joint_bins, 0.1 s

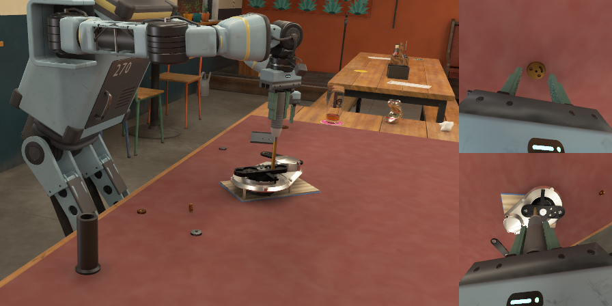R joints 116 19 -86 65 90 -95 77, 615 -129 225, 0 1 -100, -51 -86 0, 31. L joints 92 67 -87 53 94 -71 103, 479 648 33, 0 0 -100, 89 46 0, 54. Torso joints 425. Base. Camera 906 -1508 532, -28 92 -29, 95 31 6

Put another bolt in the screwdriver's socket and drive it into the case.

128 128 128 128 128 128 128 1 128 128 128 128 128 128 128 124 128 128 128 128
